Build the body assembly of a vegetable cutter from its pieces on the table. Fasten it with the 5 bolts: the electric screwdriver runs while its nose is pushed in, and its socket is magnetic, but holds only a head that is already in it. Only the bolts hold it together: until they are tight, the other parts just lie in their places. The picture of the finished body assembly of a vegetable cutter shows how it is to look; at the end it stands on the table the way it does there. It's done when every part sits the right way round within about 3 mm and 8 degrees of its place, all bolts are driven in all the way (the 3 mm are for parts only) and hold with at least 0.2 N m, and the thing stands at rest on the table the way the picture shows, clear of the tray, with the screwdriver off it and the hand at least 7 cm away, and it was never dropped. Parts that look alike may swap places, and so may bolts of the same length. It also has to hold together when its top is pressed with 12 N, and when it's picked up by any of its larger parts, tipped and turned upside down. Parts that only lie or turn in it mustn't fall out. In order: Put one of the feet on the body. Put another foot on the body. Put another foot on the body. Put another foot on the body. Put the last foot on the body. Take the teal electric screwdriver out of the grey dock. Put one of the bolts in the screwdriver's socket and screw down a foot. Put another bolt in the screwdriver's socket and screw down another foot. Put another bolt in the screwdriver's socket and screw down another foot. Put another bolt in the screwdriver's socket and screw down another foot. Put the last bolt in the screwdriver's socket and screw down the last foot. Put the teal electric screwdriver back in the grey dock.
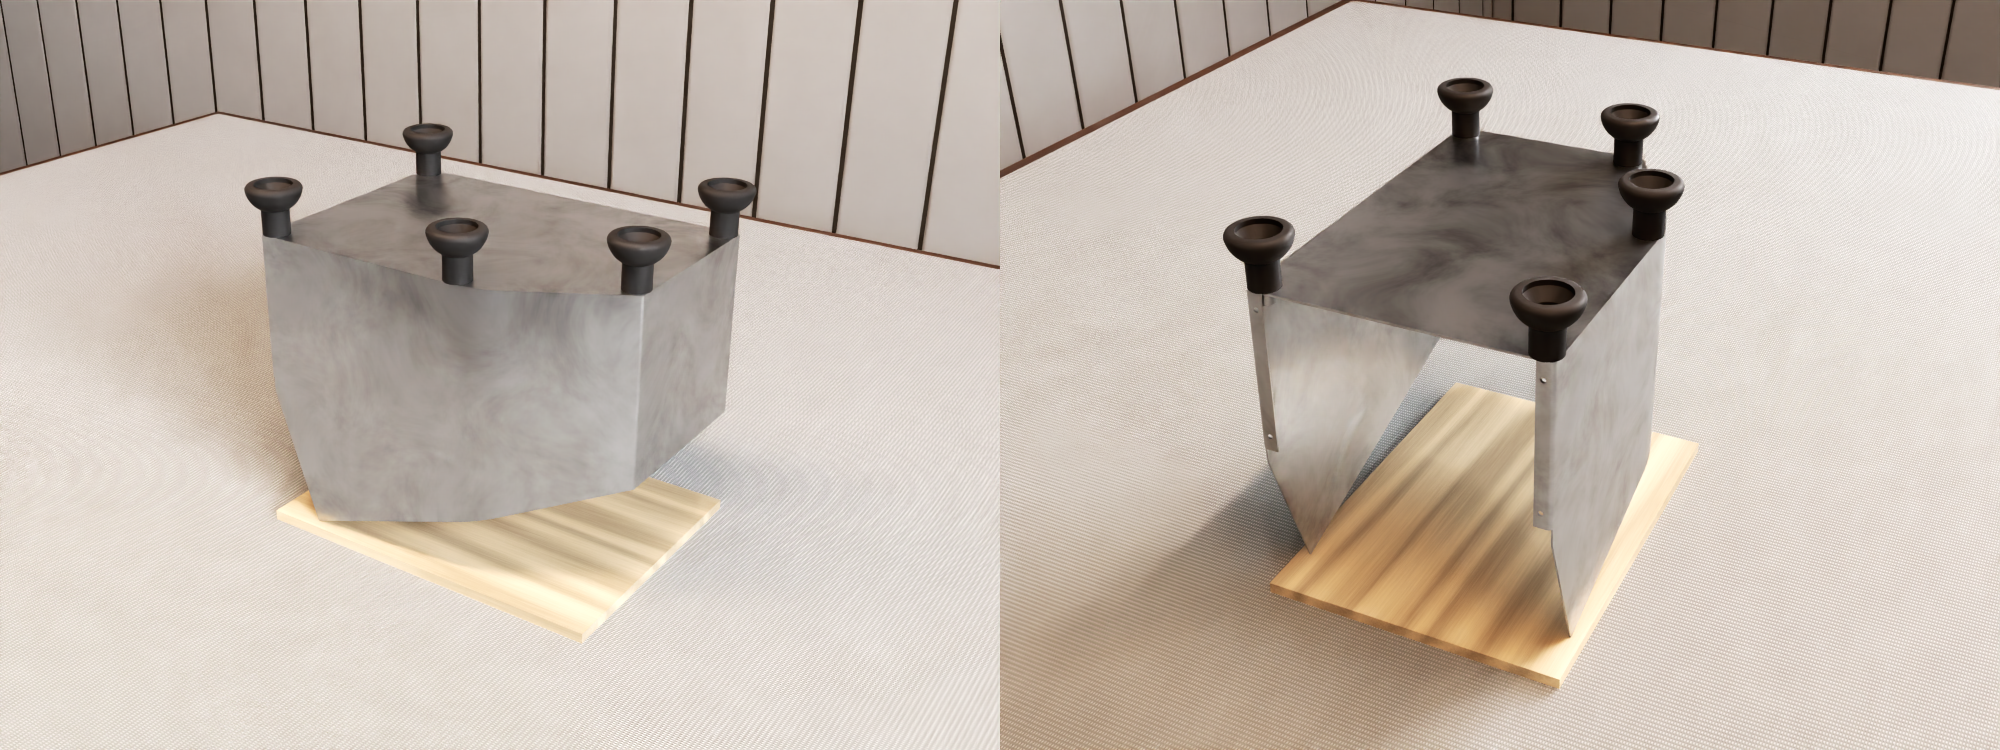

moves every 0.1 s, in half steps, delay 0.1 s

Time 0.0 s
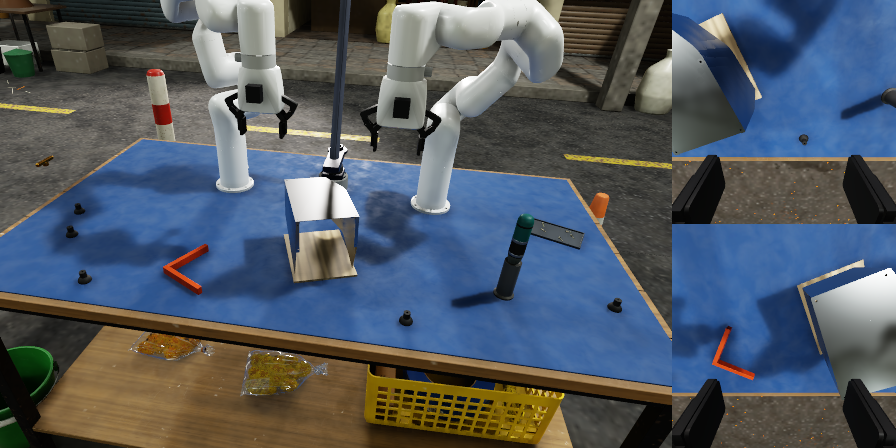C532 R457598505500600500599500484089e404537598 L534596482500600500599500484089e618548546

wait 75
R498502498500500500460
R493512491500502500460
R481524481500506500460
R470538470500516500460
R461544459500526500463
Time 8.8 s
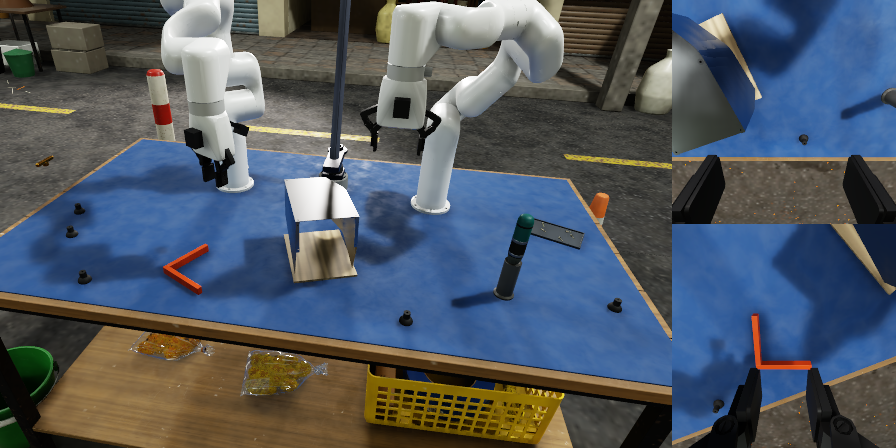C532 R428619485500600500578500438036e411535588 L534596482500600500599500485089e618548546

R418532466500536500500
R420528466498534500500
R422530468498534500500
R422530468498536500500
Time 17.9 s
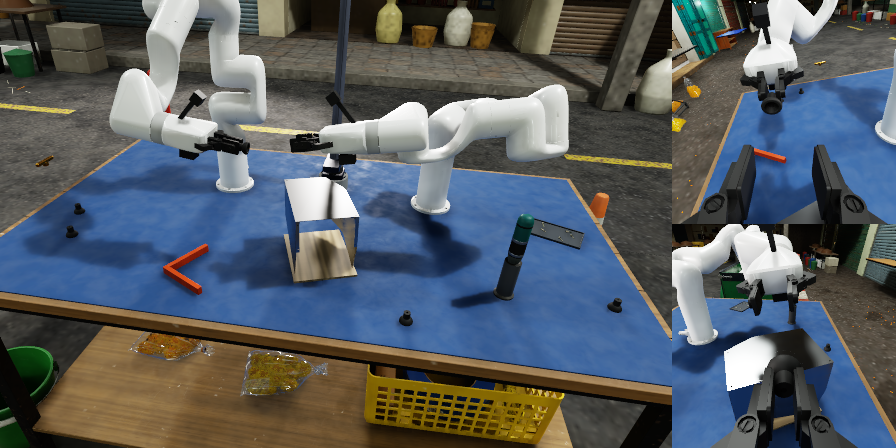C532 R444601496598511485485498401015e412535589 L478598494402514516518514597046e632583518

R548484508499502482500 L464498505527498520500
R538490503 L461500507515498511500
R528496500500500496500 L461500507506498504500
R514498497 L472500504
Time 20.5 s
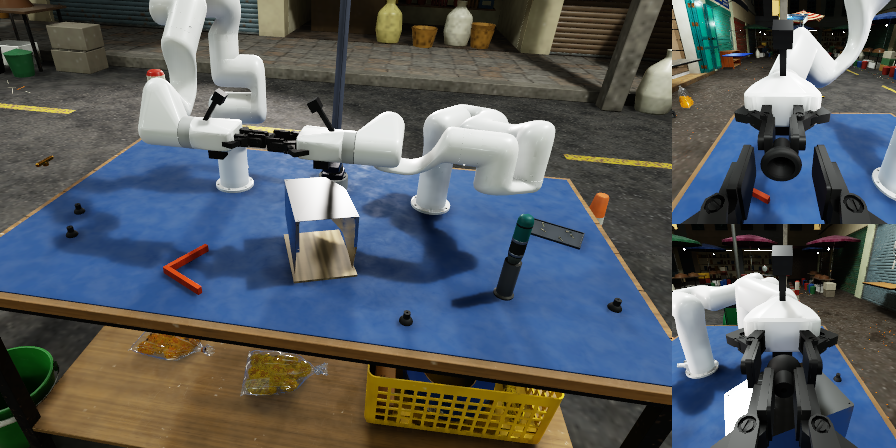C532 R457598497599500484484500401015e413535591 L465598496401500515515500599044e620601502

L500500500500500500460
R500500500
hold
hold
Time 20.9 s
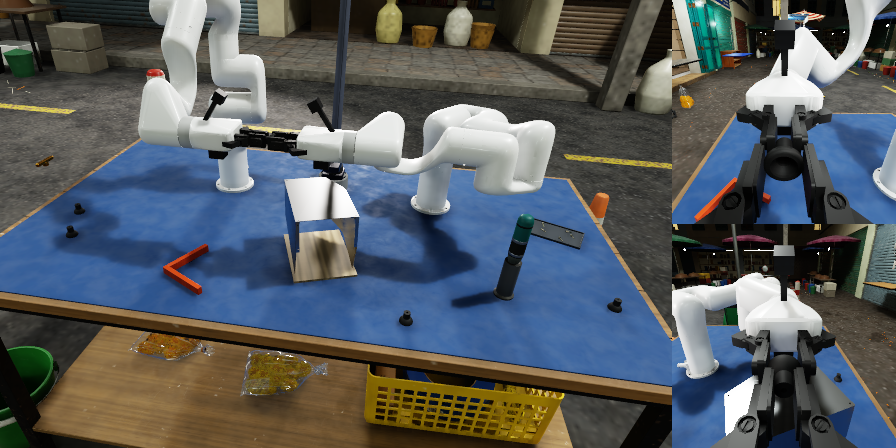C532 R457598497599500484484500401015e413535591 L465598496401500515515500599030e620601502

R500500498500500500521
hold
hold
R500500500
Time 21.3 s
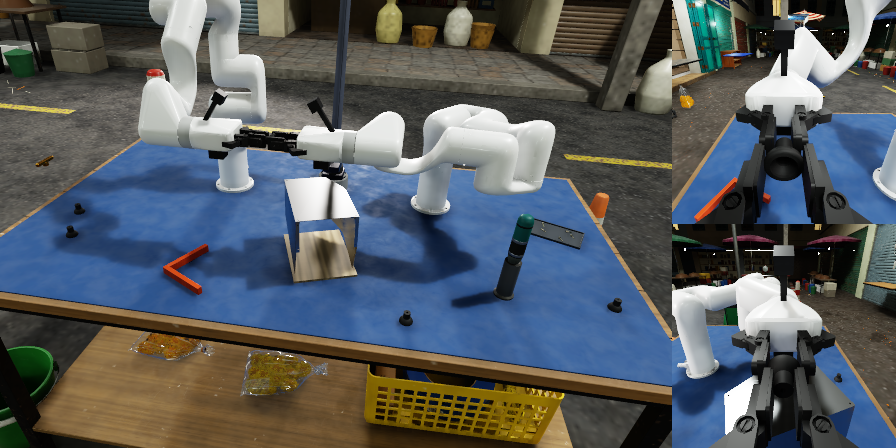C532 R457598497599500485485500401020e413535591 L465598497401500515515500599029e620601502

hold
hold
R498500500 L502500498
R486500503 L514500497
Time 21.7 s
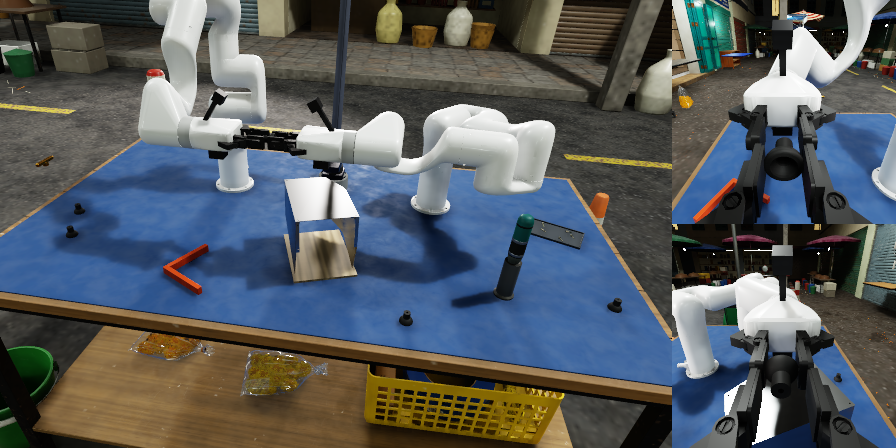C532 R457598497599500484484500401036e413535591 L465598497401500515515500599029e620601502

R467502506 L527500494498500496500
R447504512502500506500 L535502487497500484500
R431510517501500512500 L539504485496502472500
R416518524502500520500e488502521 L541504485495502465500
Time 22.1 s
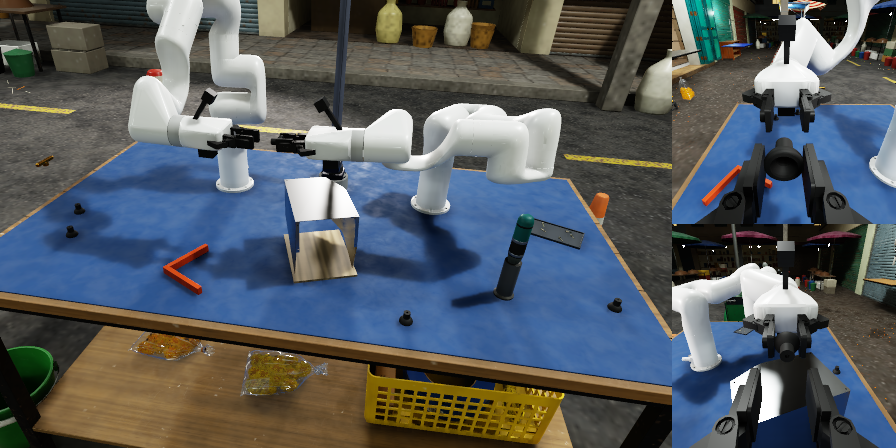C532 R449599499599503484484500401036e412535592 L471598495401508515515500599029e625595507

R411528531506498529500 L541508483493500463500
R409534531505498535500 L540512481493500463500
R411540531505498535500 L540514479495502464500
R412540529505500535500 L540512479497502464500
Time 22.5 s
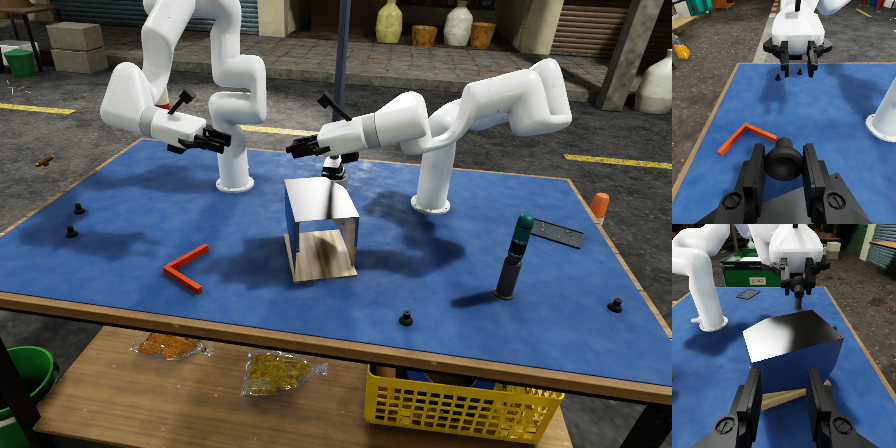C532 R429605506596524484484500401036e411536596 L480600491407535514515500599029e627570523

R412538529505500535500 L540510477495500464500
R406538525505498535500 L538510477493500463500
R406540519506498533500 L538512477495502464500
R409540515506498533500 L538512479497502464500
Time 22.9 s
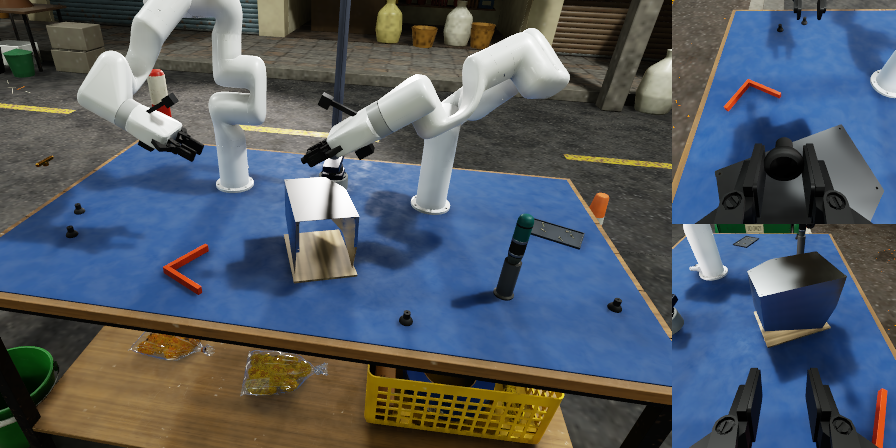C532 R409614512587547486484500401036e411536598 L489603486420559512515500599029e622554538

R407540513506498533500 L536512479495500464500
R405542511505498535500 L538516479495500464500
R403542511505500535500 L538516479495500464500
R401540505506500533500 L538516477495500464500
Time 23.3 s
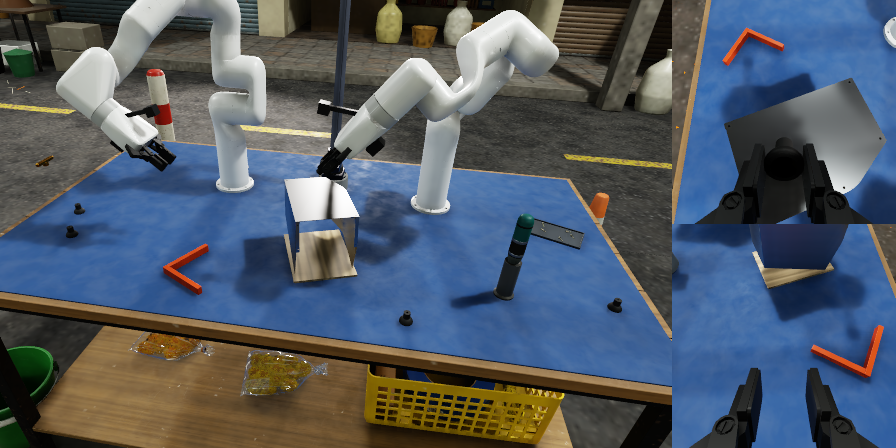C532 R389623515573567488484499401036e410536593 L497606481439579510515500599029e613545546

R402540501506500533500 L536516479493500461500
R404538499506500533500 L536518479495500464500
R402538497505500535500 L534520480495502464500
R402538493505500535500 L532522478495502464500
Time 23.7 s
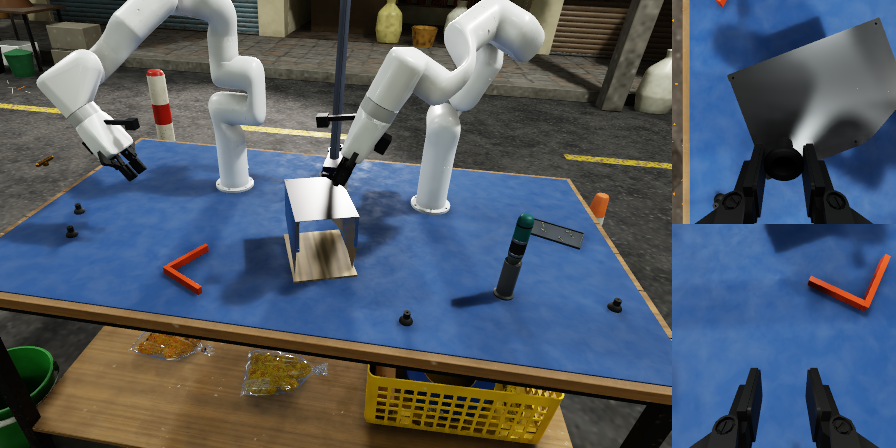C532 R368631515556583491484500401036e408536585 L505610477462592506515500599029e602540550

R401536489505500535500 L528524478495500464500
R405538485506500533500 L526526480495500464500
R405538481505500535500 L525528484495500464500
R407542481505500535500 L519530487494500471500
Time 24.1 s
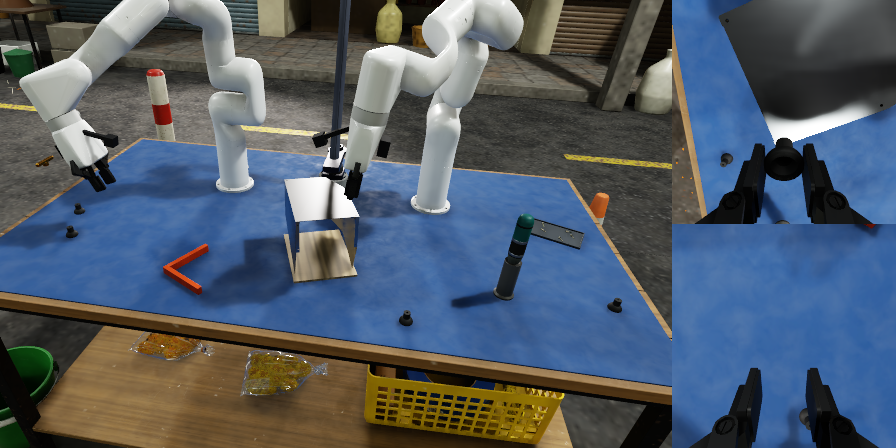C532 R346639513534594494484500401036e405538575 L512616472489599502515500599029e588537552

R411544481503500534500 L511530493495500484500
R415554480505500535500 L506526496499500492500
R423562480506500533500 L502518498
R449564482502500524500 L500512498
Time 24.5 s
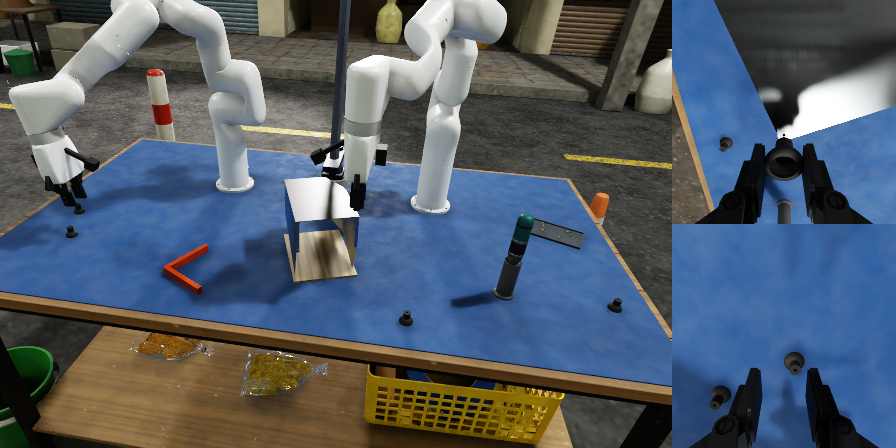C532 R327650509511599499484501401036e402542563 L514621471500600500515500599029e578536553

R469562488501500518500 L500508500
R487550491 L500506502
R498536498e500514478
R500518500
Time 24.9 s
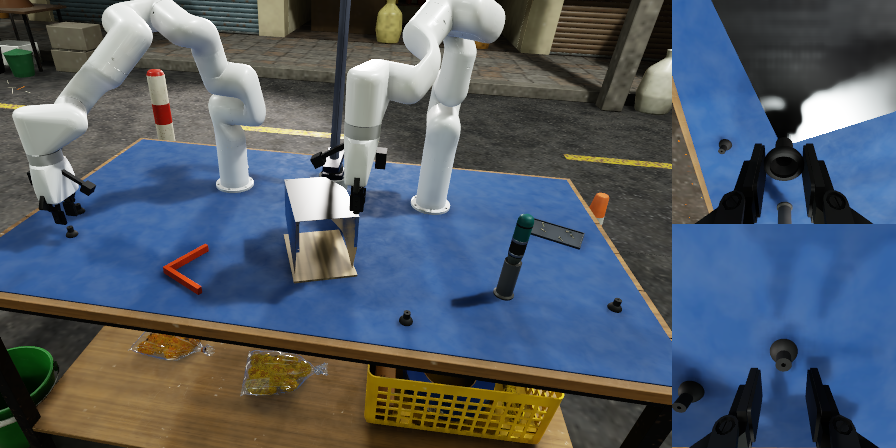C532 R320661507500600500484500401036e399547554 L514623471500600500515500599029e577536554

L500500500
R500498498
hold
hold
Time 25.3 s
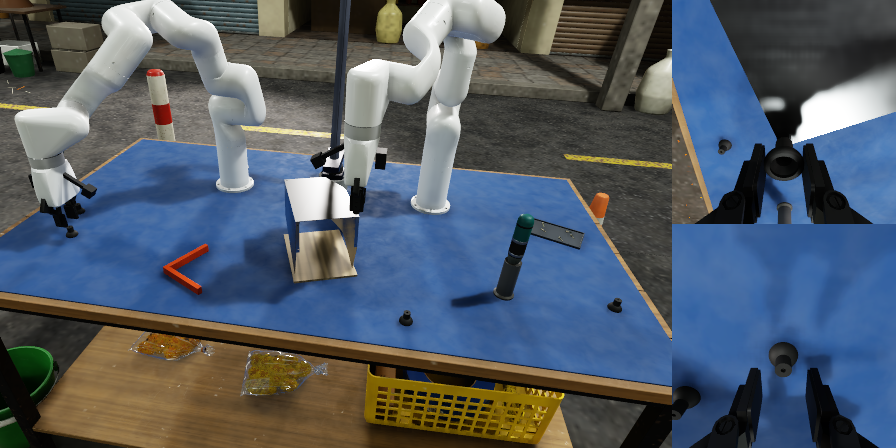C532 R321663507500600500484500401036e400548553 L514623471500600500515500599029e577536554

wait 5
R500504500
R500512502 L502502500
R500518502 L502504502
R500518500 L500506500
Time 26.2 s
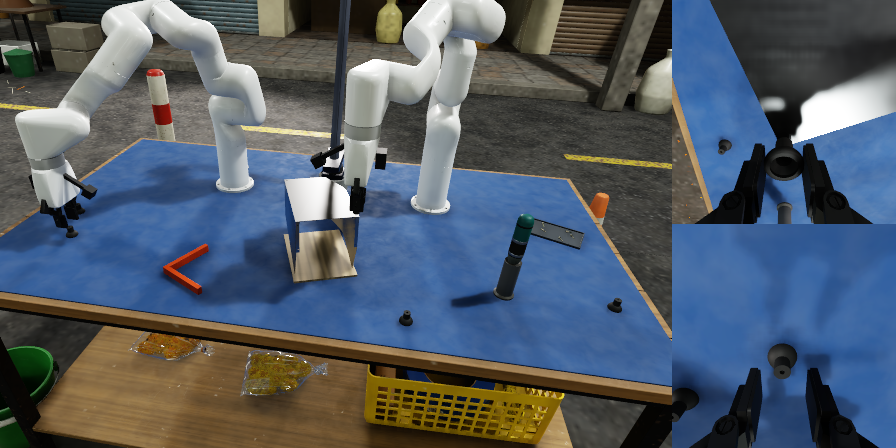C532 R321664507500600500484500401036e399548552 L514623471500600500516500599029e577536554

R500516498 L498504500
R500514500 L500504500
R500510500
R500508500
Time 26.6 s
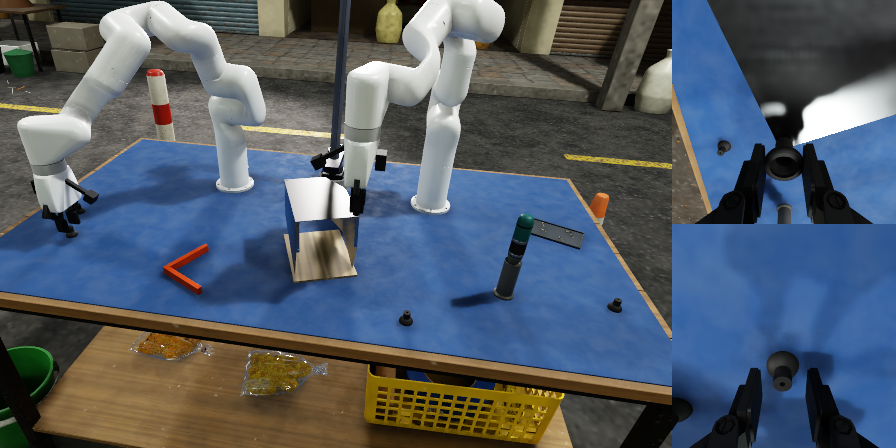C532 R321667507500600500484500401036e398549551 L514624471500600500516500599029e576536554

R498506500 L500502500
R498504502
R500502500
hold
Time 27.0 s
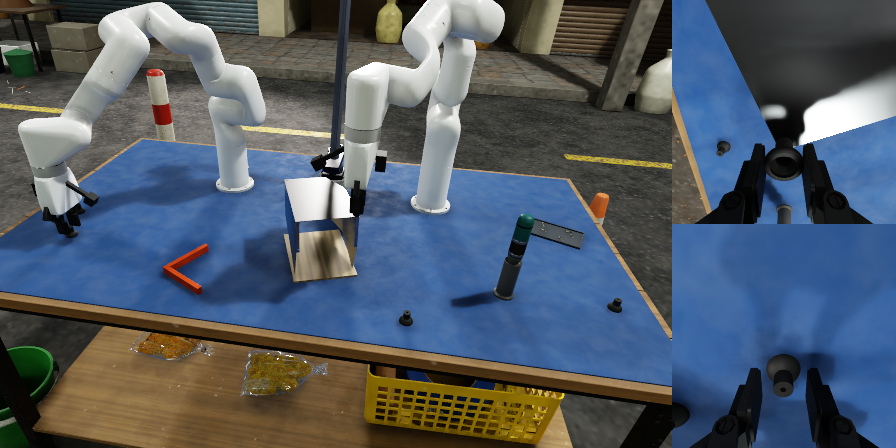C532 R321669507500600500484500401036e398550550 L514625471500600500515500599029e576536554

hold
hold
hold
hold
hold
R500500500
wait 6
R500500500500500500464 L500500500500500500517
hold
hold
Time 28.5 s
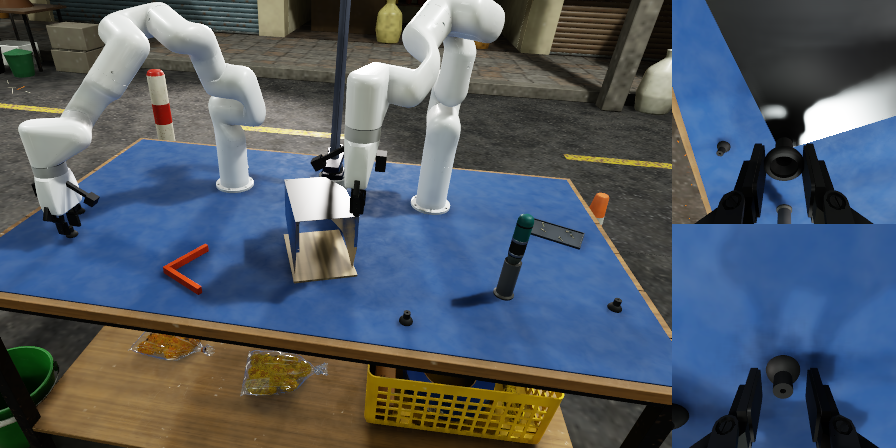C532 R321669507500600500484500401036e398550550 L514625471500600500515500599033e576536554

L500500500
hold
hold
hold
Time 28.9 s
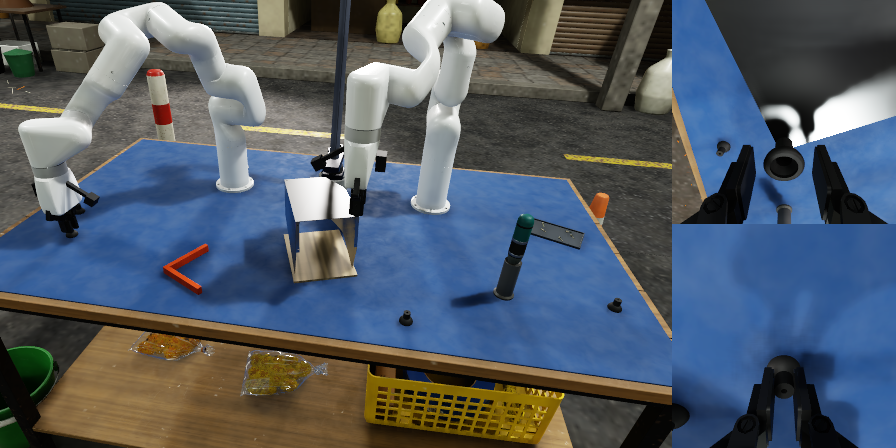C532 R321669507500600500484500401015e398550550 L514625471500600500516500599047e576536554

hold
R500496500 L500498500
R498482502 L500488500
R500462502 L498474500
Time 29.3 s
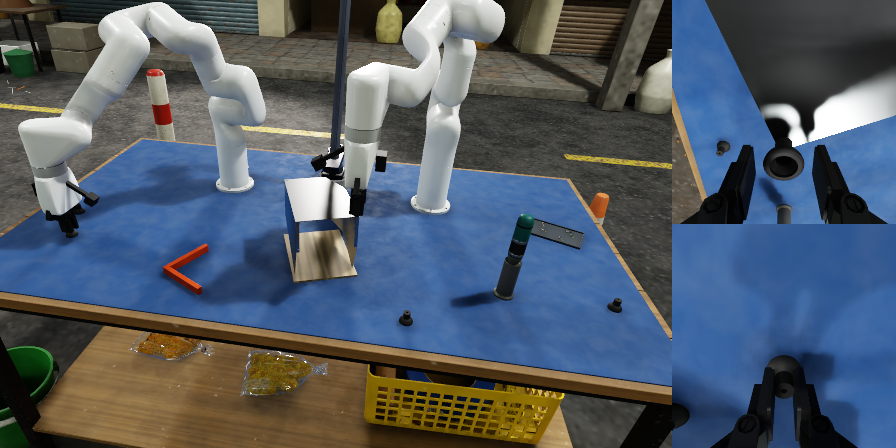C532 R321668507500600500484500401014e398550550 L514625471500600500515500599047e576536554

R512440507 L492460495502500506500
R529426510 L484456493503500512500
R551424514 L471458488502500520500
R571434517 L463468487504500526500
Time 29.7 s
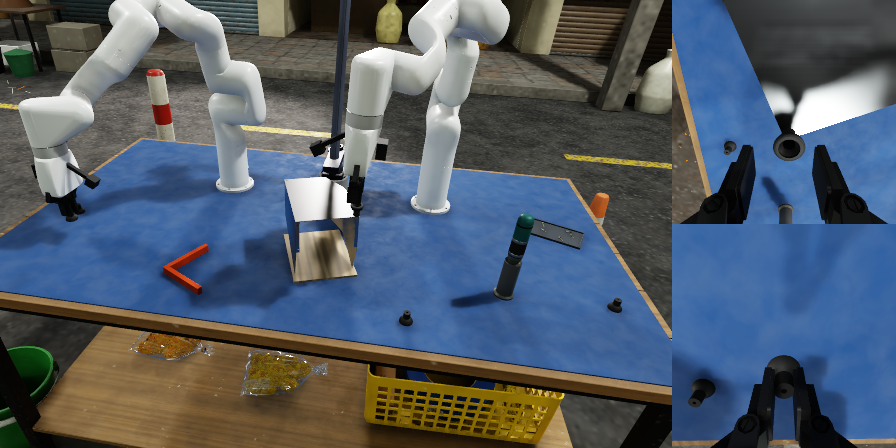C532 R325654509499600499484499401014e402544559 L511616470493600501515500599047e579536553

R585444520 L457472483506500531500
R593450521 L453474480506500533500
R601454518 L449480484504500532500
R599458513502500496500 L451482482504500530500
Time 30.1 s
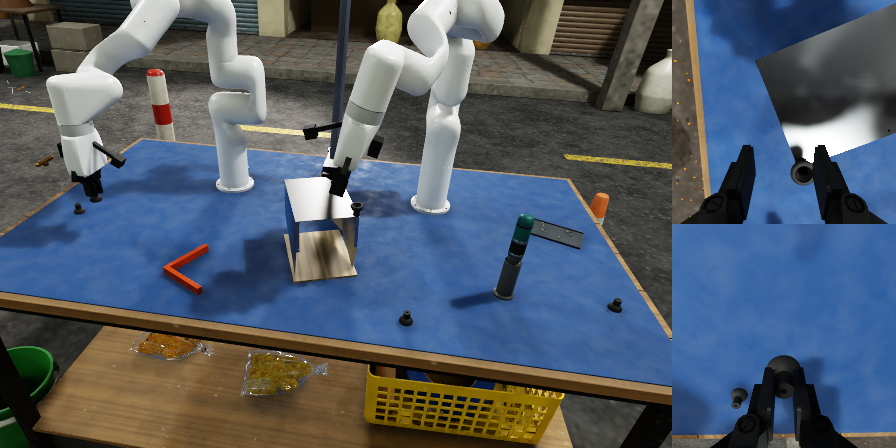C532 R344642513500600499484499401014e408536582 L501610467471596505516500599047e576536553

R598460509499500486500 L451482484506500531500e451506506
R600462509498500476500 L449482484506500533500
R592466505496498468500 L451486486504498532500
R588468503495498462500 L449488488504498532500
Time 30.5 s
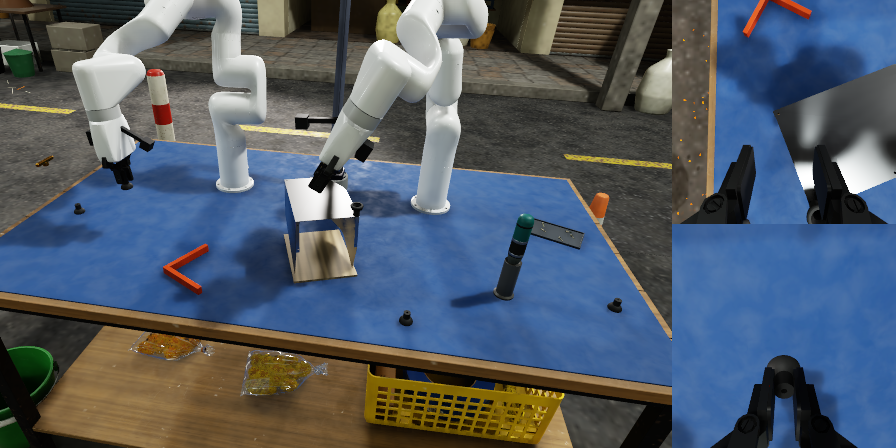C532 R365633515511599497484499401014e410536602 L491606463451587508516500599047e566537554

R586466502495500460500 L448490492504500532500e466508495
R584464502495500460500 L450488496504500532500
R584466498495500460500 L454488505506500533500
R583468494495500460500e483506517 L459490515506500533500
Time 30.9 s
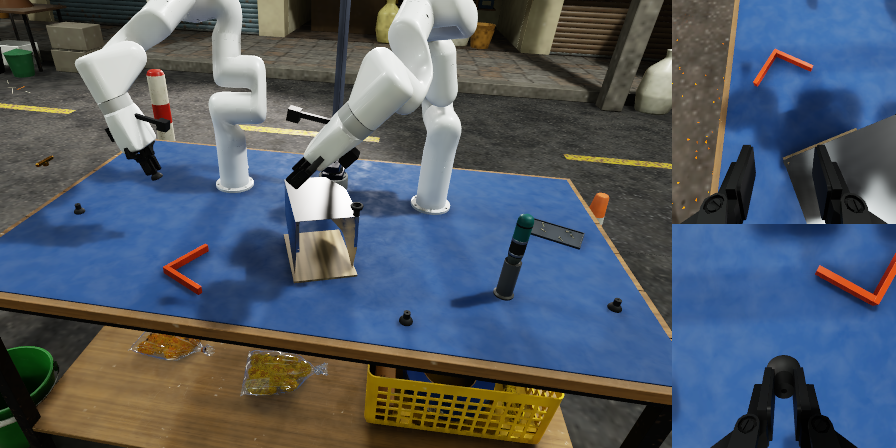C532 R383626516538592493484499401014e409538609 L479603462432572511516500599047e560539553

R587466490493500459500 L466492530506498533500
R585464486493500459500 L475490538504498532500
R581462484493500459500 L489490543504500530500
R580462482495500460500 L496492550506500531500
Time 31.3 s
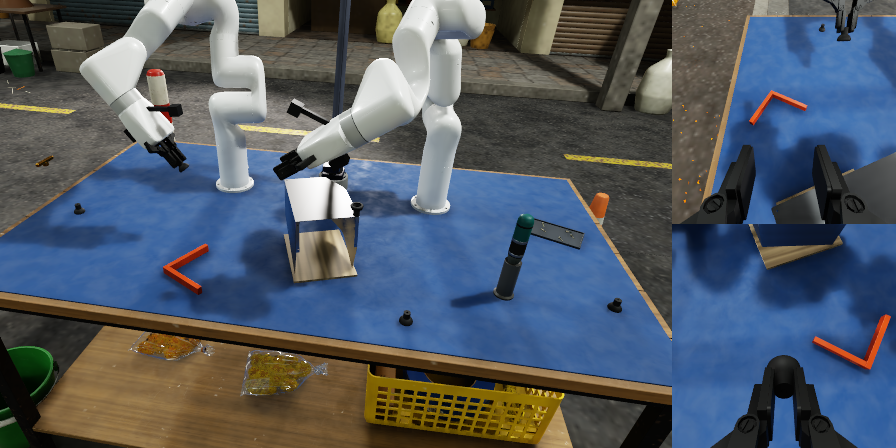C532 R402619514563577490484500401014e405540613 L473601469417554513516500599047e564538553

R578462482495500460500 L504492550506500533500
R578462480493500459500 L508496551506500531500
R576464476493502459500 L510496551504500530500
R574464473493502461500 L510496551504500530500
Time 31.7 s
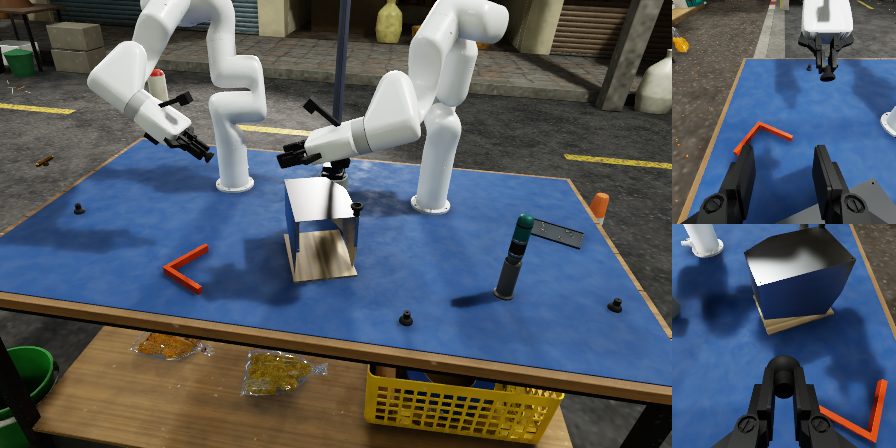C532 R419611509582555487484500401014e402540612 L474599480407532515516500599047e578536554

R574466473493500461500 L511496547506500531500e551504494
R574466471493500461500 L506496549506500531500
R574468473495502462500 L499496544504500528500
R574468473495502460500 L485496543504502524500
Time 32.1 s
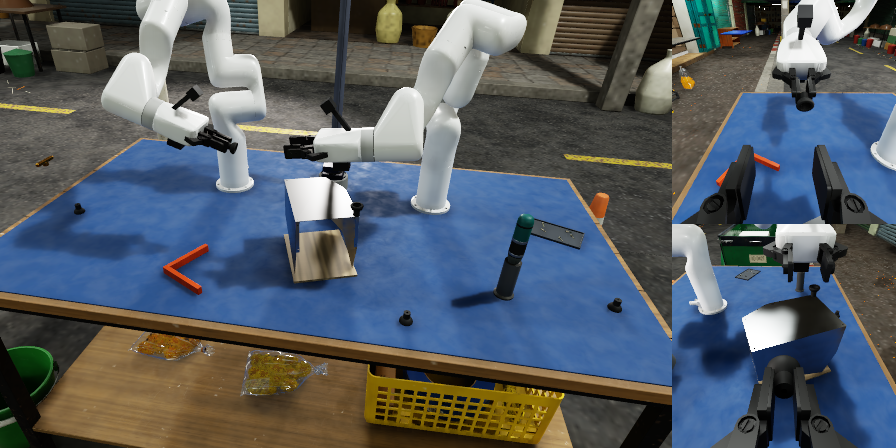C532 R435603504594530486485500401014e400539607 L475598491402510515515500599047e590537552

R570474475493502461500 L474498526503500514500
R568480479495502465500 L469500514502500506500
R555488484496502478500 L469498508
R547496489497502486500 L476498504
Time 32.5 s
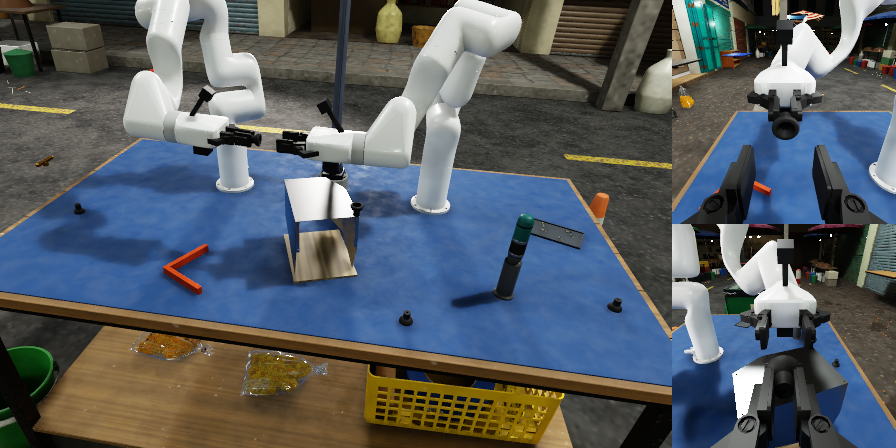C532 R450598499599504485485500401014e401537598 L470598496401500515515500599047e586536552

R531500494 L484498505
R522502498 L488498501
R510500497 L492500499
R508500501 L494500500
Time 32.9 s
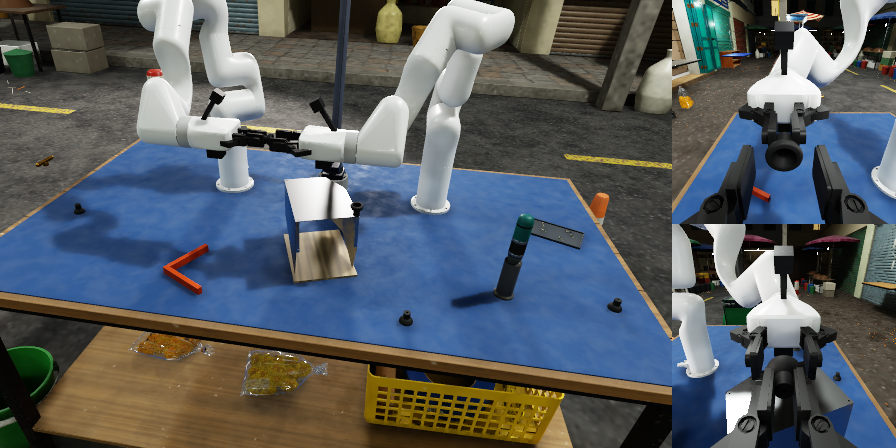C532 R456598498599500484484500401014e402537595 L466597496401500516516500599047e582536553

R506500500 L496502500
L496500500
R502500500
hold
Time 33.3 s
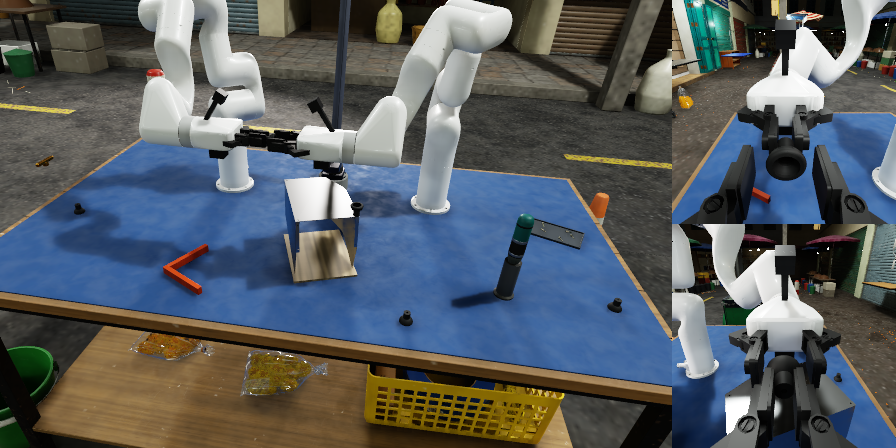C532 R457598498599500484484500401014e402537595 L465598496401500516516500599047e581536553

L500500500
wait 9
L500500500500500500460
L500500500500500500460
L500500500500500500460
L500500500500500500460
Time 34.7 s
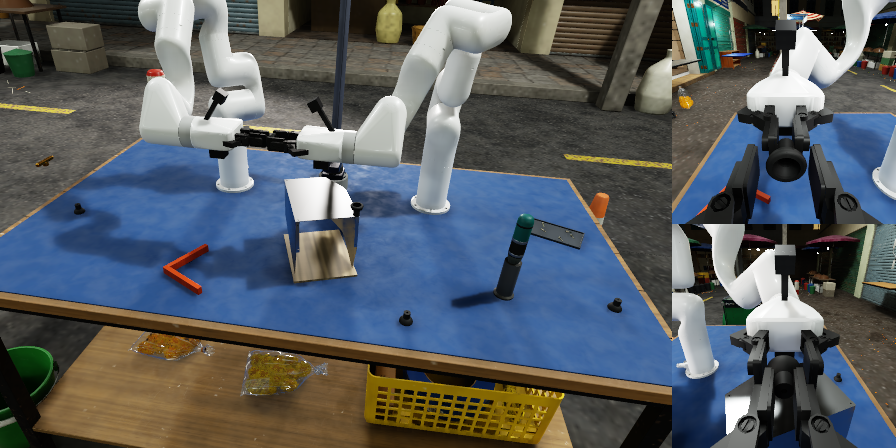C532 R457598498599500484484500401014e402537595 L465598496401500516516500599036e581536553

hold
hold
hold
hold
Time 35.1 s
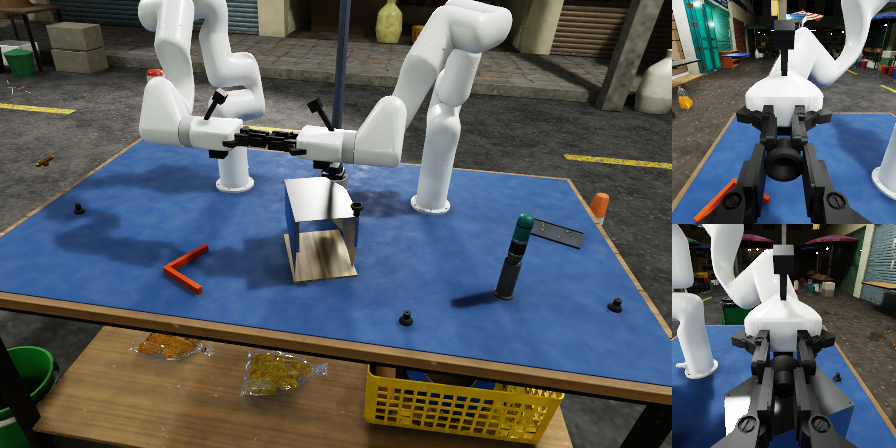C532 R457598498599500484484500401014e402537595 L465598497401500516516500599029e581536553

R502500500500498500521
hold
hold
hold
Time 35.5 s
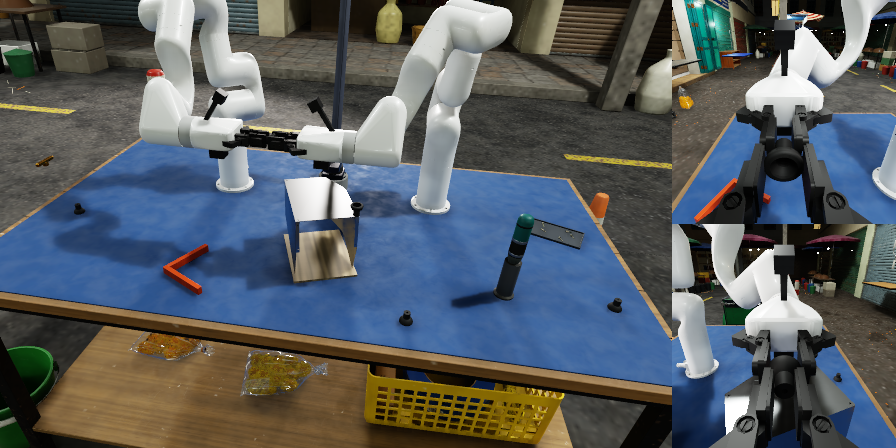C532 R458598498599500484484500401019e402537595 L465598496401500515515500599029e581536553

hold
R498500500
hold
R488500501 L506500500
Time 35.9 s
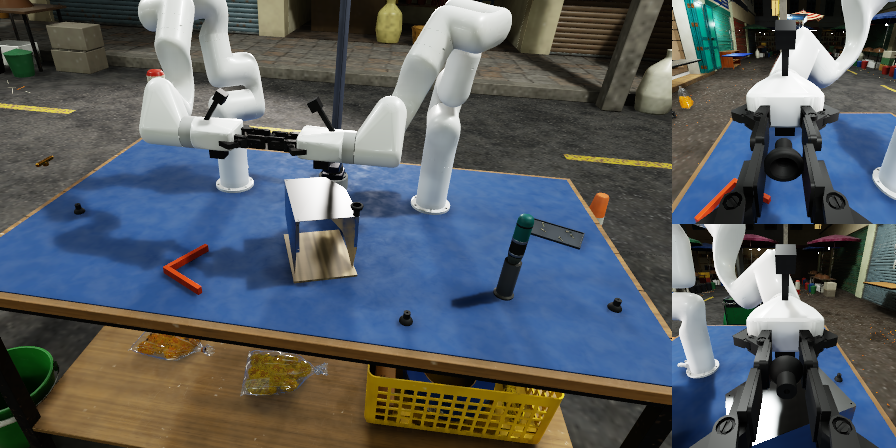C532 R458598498599500484484500401035e402537595 L465598496401500516516500599029e581536553

R474500504 L516500499
R451498506500500502500 L526502498499500492500
R431494511502500504500 L532506498497500482500
R415488514501500510500 L530506500496500476500
